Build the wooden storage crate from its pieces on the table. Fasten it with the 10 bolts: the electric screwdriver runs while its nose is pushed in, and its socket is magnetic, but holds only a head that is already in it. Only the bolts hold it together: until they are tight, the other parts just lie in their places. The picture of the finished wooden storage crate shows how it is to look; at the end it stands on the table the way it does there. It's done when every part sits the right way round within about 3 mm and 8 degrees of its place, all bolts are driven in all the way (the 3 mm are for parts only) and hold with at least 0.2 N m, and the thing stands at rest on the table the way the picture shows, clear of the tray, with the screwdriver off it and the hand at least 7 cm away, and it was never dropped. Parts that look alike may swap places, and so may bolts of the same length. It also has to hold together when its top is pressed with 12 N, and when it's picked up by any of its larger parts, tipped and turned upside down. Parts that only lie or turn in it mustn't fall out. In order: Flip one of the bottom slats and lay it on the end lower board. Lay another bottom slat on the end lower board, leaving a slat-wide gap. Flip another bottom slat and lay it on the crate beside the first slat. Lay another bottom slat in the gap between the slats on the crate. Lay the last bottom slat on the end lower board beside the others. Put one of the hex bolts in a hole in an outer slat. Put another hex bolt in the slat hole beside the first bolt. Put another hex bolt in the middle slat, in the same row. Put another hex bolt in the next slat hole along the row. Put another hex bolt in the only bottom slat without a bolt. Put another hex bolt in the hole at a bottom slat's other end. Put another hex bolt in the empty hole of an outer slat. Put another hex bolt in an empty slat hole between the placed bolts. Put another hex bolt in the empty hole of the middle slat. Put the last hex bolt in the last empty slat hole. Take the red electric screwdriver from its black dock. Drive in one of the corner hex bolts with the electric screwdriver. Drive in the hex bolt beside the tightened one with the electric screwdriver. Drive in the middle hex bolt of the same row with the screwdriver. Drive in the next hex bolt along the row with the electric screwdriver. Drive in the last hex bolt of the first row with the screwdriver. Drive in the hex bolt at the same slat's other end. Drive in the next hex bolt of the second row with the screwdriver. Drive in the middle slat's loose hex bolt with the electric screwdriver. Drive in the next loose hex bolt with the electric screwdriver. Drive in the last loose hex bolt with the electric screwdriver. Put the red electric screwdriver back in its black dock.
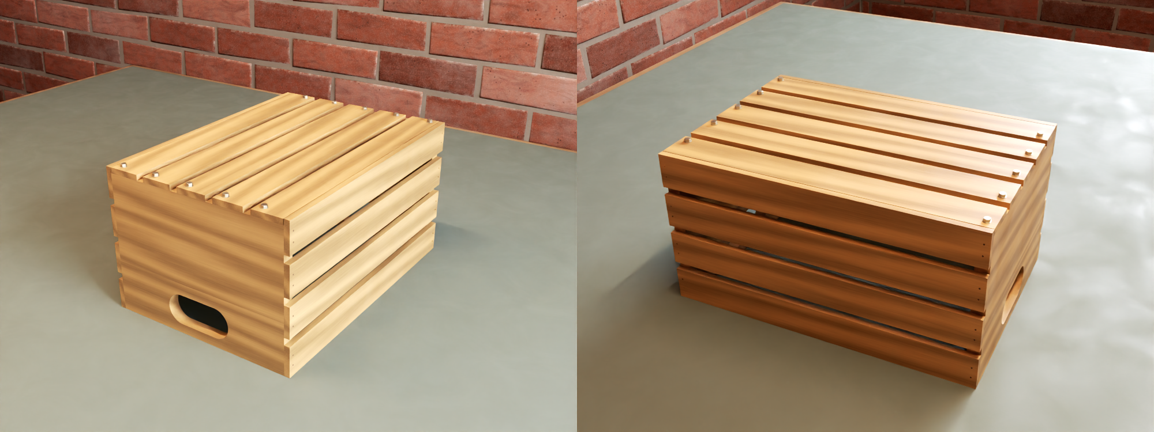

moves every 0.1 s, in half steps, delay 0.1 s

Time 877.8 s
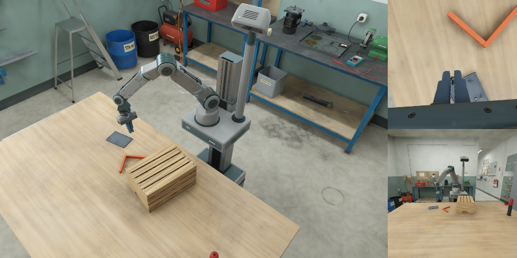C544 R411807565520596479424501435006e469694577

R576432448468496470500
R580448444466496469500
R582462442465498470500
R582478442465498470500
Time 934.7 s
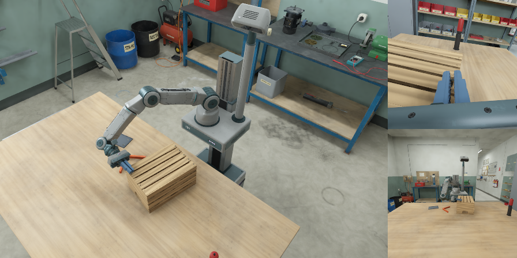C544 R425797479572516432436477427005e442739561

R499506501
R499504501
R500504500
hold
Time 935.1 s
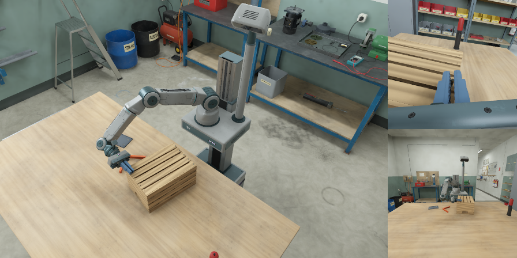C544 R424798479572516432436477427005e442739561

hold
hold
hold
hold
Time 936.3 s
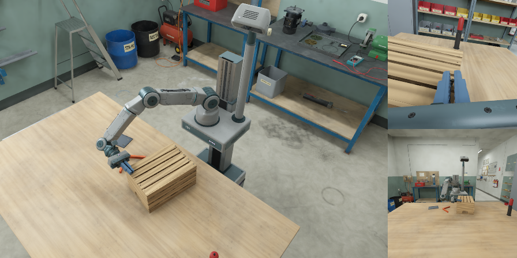C544 R424798479572516432436477427005e442739561

hold
hold
hold
hold
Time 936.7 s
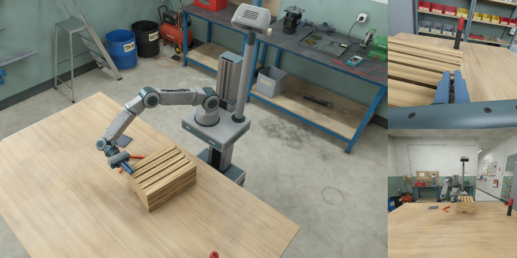C544 R424798479572516432436477427005e442739561

hold
hold
hold
hold
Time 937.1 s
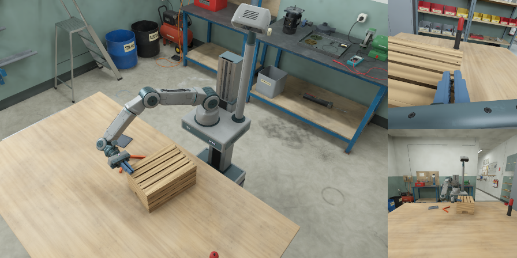C544 R424798479572516432436477427005e442739561

hold
hold
hold
hold
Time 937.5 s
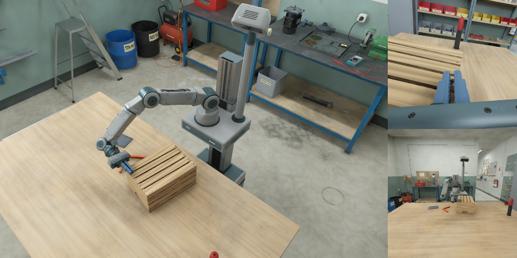C544 R424798479572516432436477427005e442739561

hold
hold
hold
hold
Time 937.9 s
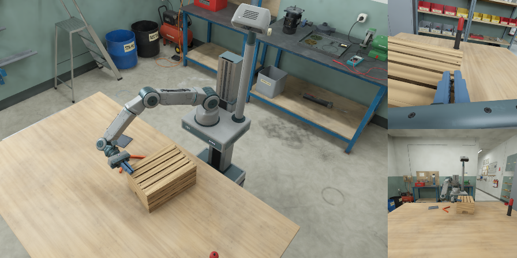C544 R424798479572516432436477427005e442739561

hold
hold
hold
hold
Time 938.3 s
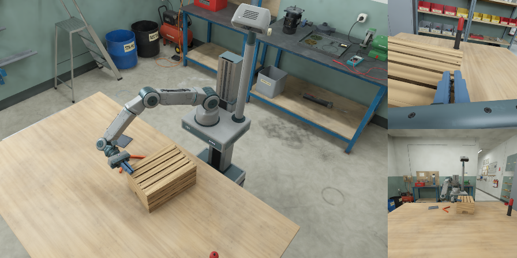C544 R424798479572516432436477427005e442739561

hold
hold
hold
hold
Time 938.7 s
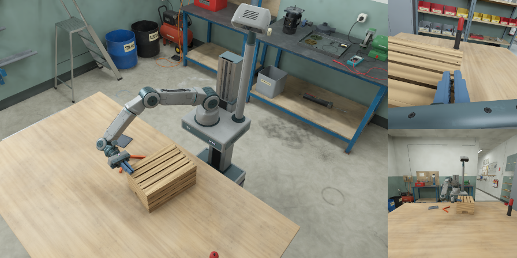C544 R424798479572516432436477427005e442739561

hold
hold
hold
hold
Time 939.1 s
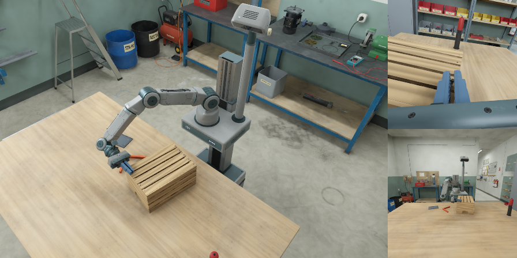C544 R424798479572516432436477427005e442739561

hold
hold
hold
hold
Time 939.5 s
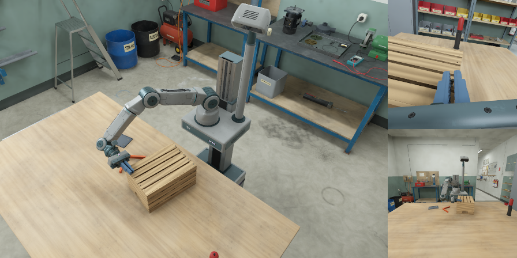C544 R424798479572516432436477427005e442739561

hold
hold
hold
hold
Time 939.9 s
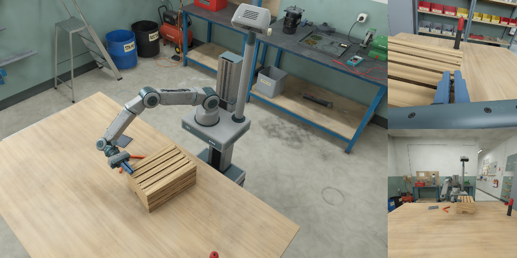C544 R424798479572516432436477427005e442739561

hold
hold
hold
hold
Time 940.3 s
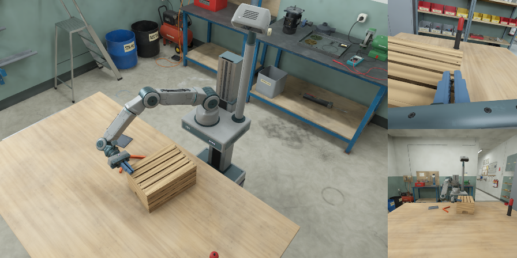C544 R424798479572516432436477427005e442739561

hold
hold
hold
R500502500
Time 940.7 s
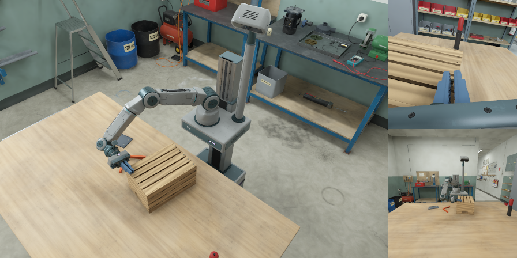C544 R424798479572516432436477427005e442739561

R500504500
R500504500
R500502500500500500515
R500500500500500500507
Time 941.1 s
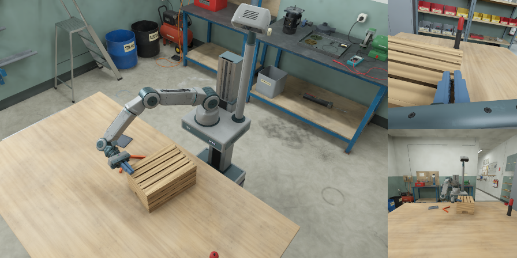C544 R424799479572516432436477427017e442740560

hold
hold
hold
hold
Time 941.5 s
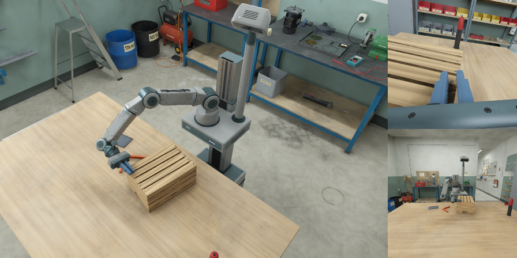C544 R424799479572516432436477427012e442740560

hold
hold
hold
hold
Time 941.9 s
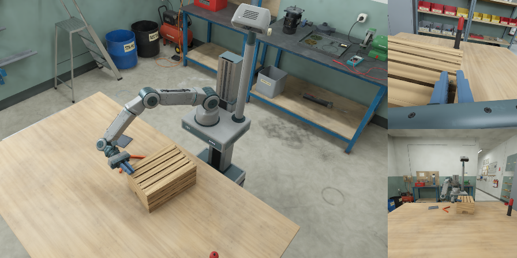C544 R424799479572516432436477427012e442740560

hold
hold
hold
hold
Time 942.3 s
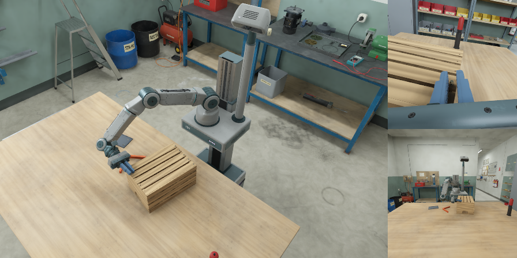C544 R424799479572516432436477427012e442740560

hold
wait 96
R495488506
R486476517503500503500
R476470540510502510500
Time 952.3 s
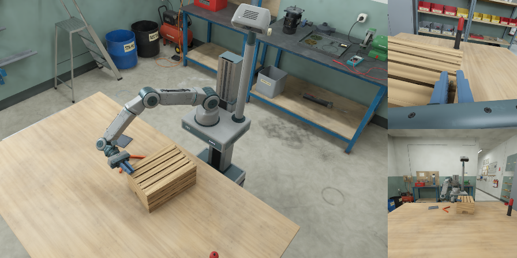C544 R423797480572517433436477426012e442738561

R468474563519502515500
R462480585528502523500
R454484596532500527500
R452486601535500530500e525438518
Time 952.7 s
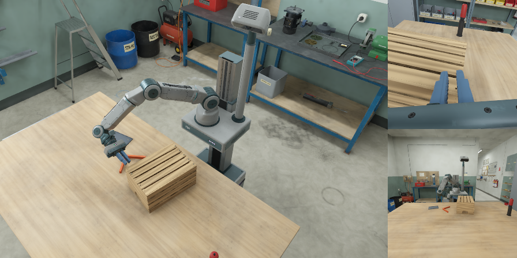C544 R416792496567538436438480424012e445726567

R452490603536502529500
R454494605536504529500
R454500608535504530500
R451504608535502530500
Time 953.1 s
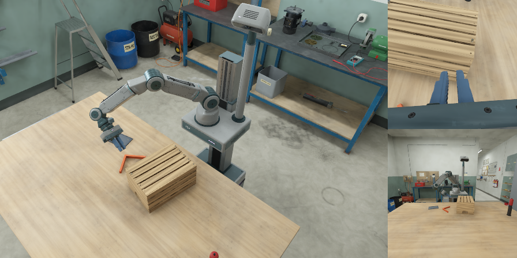C544 R406791517555565447440487421012e450716571

R453508606535502530500
R450518606536504531500
R448528608536504531503
R450542604533504529500
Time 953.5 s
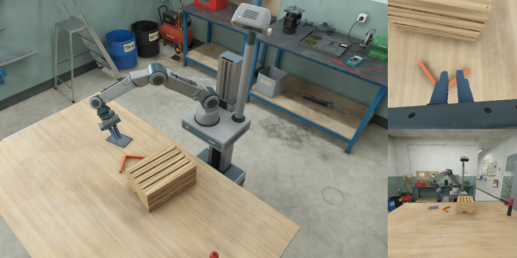C544 R396794539537586464440493420012e453710573

R451556596531504529500
R456572588529504527495
R463582580526504525500
R466590575525504523500
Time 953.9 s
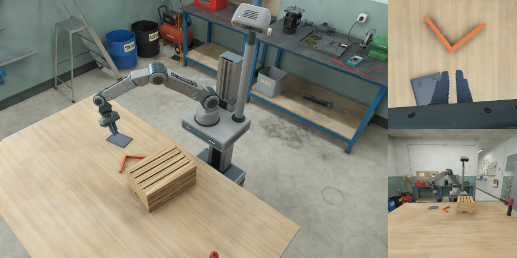C544 R386807557520596482438497421010e453711572

R466592572522504523500
R465590566521502522500
R469586562519502521500
R476576546516502515500
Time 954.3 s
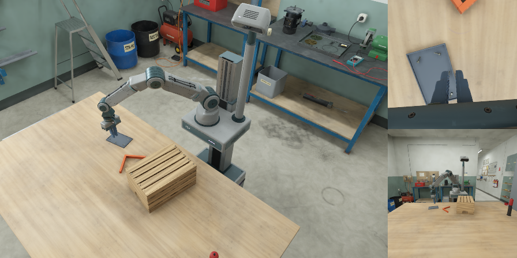C544 R380825571505600495437499422010e449717571

R484564532510502510500
R491552516506502505500
R496544507
R500532500
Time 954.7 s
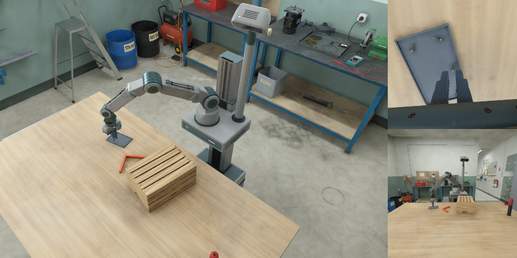C544 R377836575500600500436500423010e446723569

R500522500
R499514501
R497508500
R499504499
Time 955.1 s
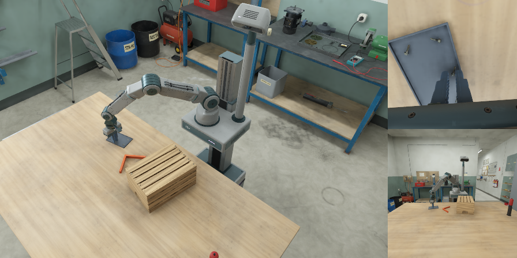C544 R377840575500600500436500423010e444725569

hold
hold
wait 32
R501502501
R503502503
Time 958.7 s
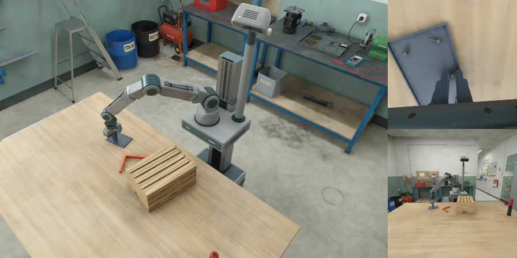C544 R377840575500600500436500423010e444725569

R504502507
R506500508
R507498510
R507496507500500500506
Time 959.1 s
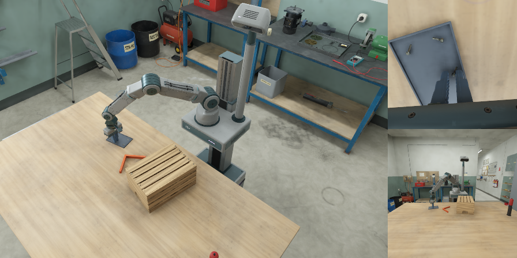C544 R378840577500600500436500423010e445724570

R506492505
R503488503500500500527
R501482501
R501480501
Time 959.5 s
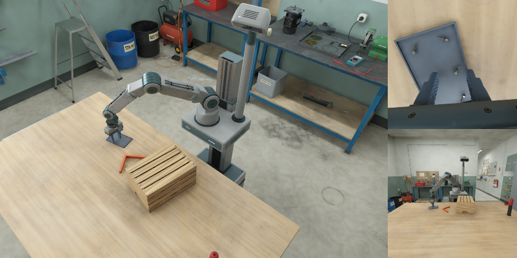C544 R379838577500600500436500423044e446722571

hold
hold
hold
hold
hold
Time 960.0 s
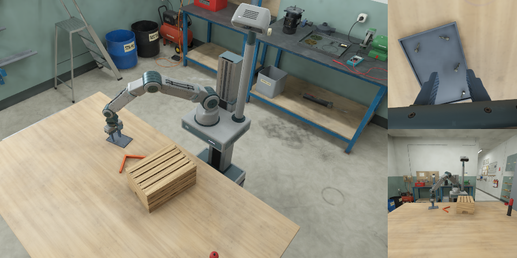C544 R379837577500600500436500423044e446721571

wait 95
R500498500500496500500
R500492500500486500500
R499490499500472500497
R499496499500456500507e500496508
R499502499500442500497
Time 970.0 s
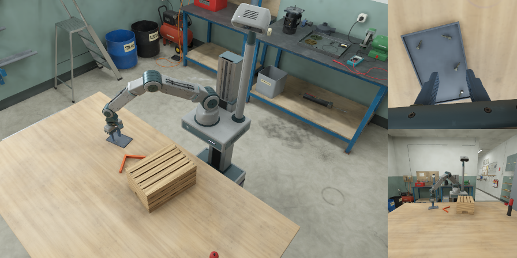C544 R379835577500600500447500415041e446720572

R500504500500432500500
R499502501500428500495
R500502500500428500500
R497504500499428501497
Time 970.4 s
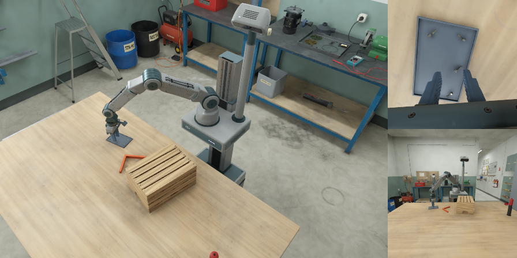C544 R379836577500600500497500400034e445720576

R500504500499428501500
R499504501500428500497
R500502500500428500500
R500504500500430500497
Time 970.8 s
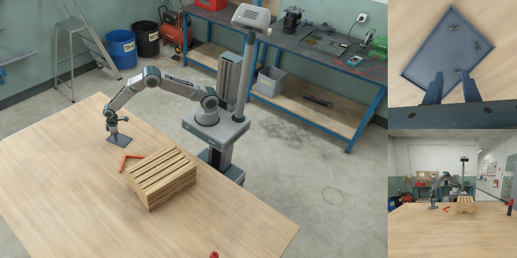C544 R378837577500600500541500409028e444720582

R500504503500430500500
R499504501500428500497
R499504499500428500500
R499504499500428500497
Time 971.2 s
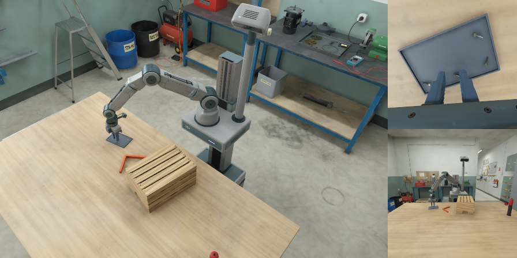C544 R378838578500600499583500444022e443720587

R499504499500428500500
R497502500500428500497
R500502500500428500500
R500504500500432500500
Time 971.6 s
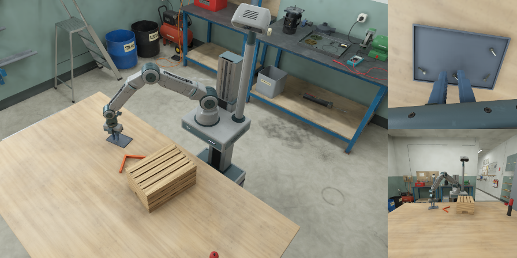C544 R378838577500600500599500486016e442721592

R500504500500440500500
R500506500500452500497
R501510501500466500500
R501512501500482500500
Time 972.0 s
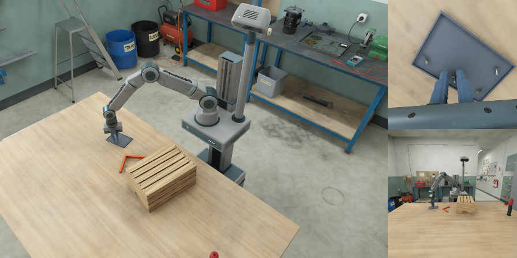C544 R378839577501600500597499525013e441722595

R500510500
R499508499
R500504500
hold
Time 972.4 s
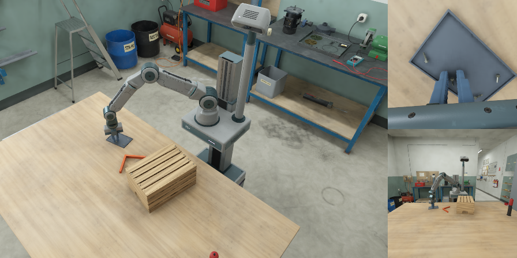C544 R378841577501600500596499530013e440723596

hold
hold
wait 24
R501504499
R500506497
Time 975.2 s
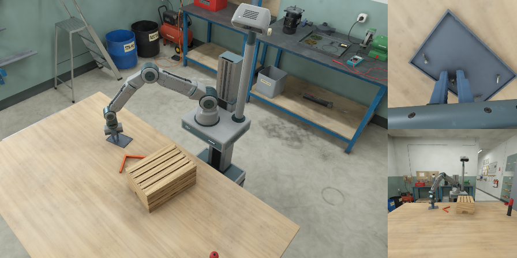C544 R378841577501600500596500529013e440723596

hold
hold
R500502500500498500487
hold
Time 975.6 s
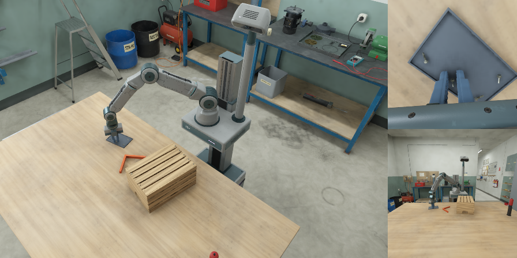C544 R378842577501600500596500530006e440724595

R501502501500500500500
hold
hold
R500502500
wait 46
R501494499
R503476500
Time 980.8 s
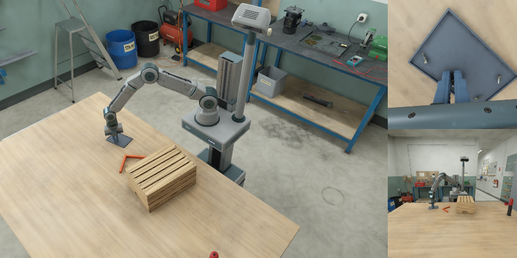C544 R378841577501600500595499530006e440724595

R505456494499504499500
R511440483497512494500
R520432464497520489500
R529422445494530483500
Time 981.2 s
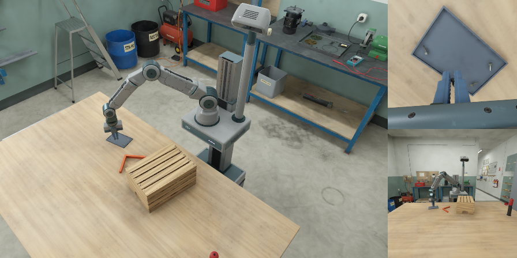C544 R380831574504600498597497522006e444717595

R537418431494538478500
R540416425494542475500
R541416421496542475500
R541416418496542475500
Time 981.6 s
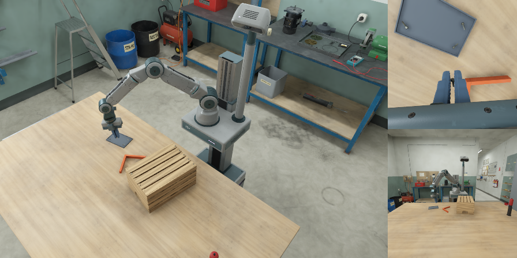C544 R389812557519598491598480492006e449711590

R544422415499542472500
R547430412499546469500
R551440405502548466500
R553450399504550463500
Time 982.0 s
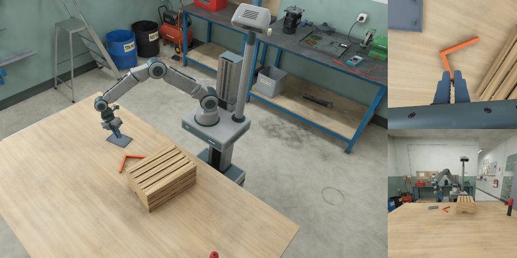C544 R398800542533593483586463465006e451709583

R555462395507550460500
R552474395508550456500
R552480395513550454500
R552488395515548454500
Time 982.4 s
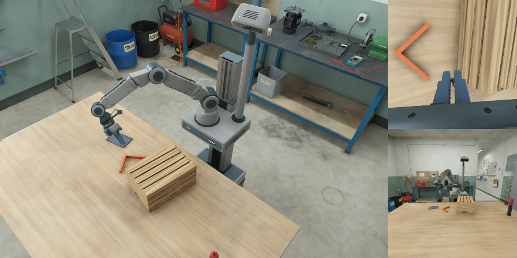C544 R408793521552582475555446437006e450714575

R556492393517546453500
R556494393521544451500
R556494391522542450500
R556496388525540450500
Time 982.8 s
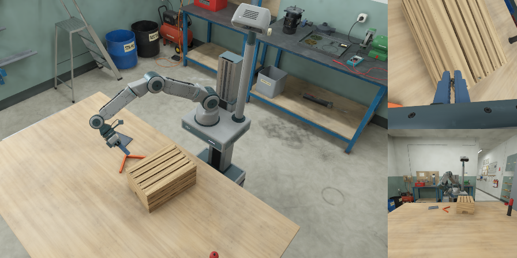C544 R420792499568566467514445418006e448722564

R556498388527538448500
R553498388528534447500
R553500388529530445500
R553500391532528445500
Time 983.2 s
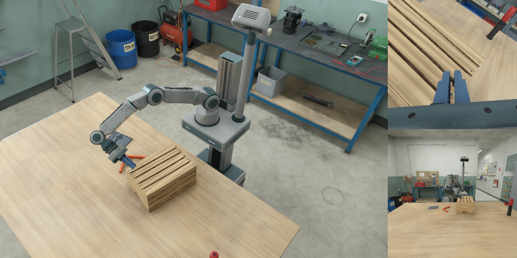C544 R432791474581544461473469409006e448735553

R552500398532524448500
R547500409531520452500
R539506427524514460500
R530516451516510474500
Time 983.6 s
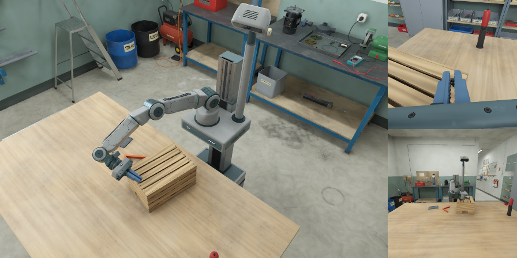C544 R441792457587526458457498410006e449751542

R520524472508506486500
R517524485
R512522493
R506514497
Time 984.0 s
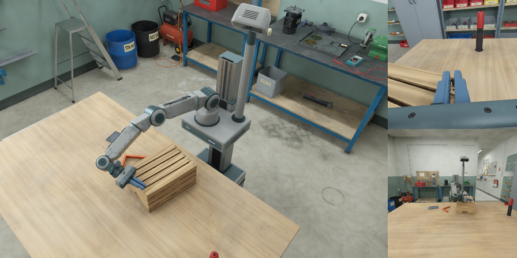C544 R444796454587523457455502411006e450755540

hold
hold
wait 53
R501502501
R501506501
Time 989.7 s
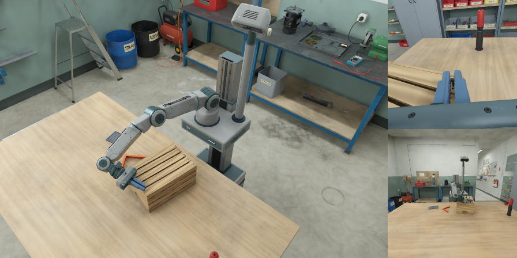C544 R444797454587524457455502411006e450755540

R500508503
R499508501
R499506501
hold
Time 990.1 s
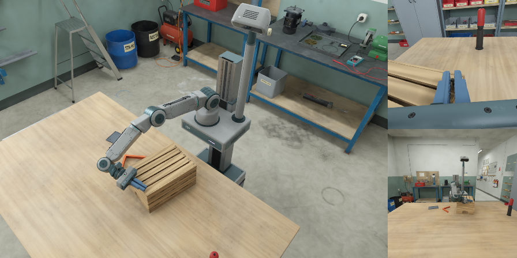C544 R444799454587524457455502411006e450756540

hold
hold
hold
hold
